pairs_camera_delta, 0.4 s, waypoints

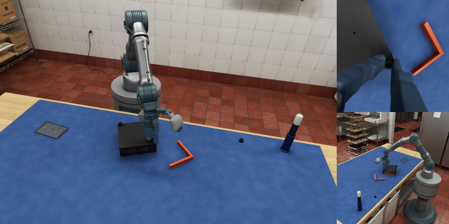R -64 131 1161, 9 84 53, 88 18 -43, 18. Base. Camera 884, 3 -81 -59

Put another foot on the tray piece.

position x=+1 y=+2 z=+2 grip=-4 | base forward=+0 left=+0 turn_left=+0.0
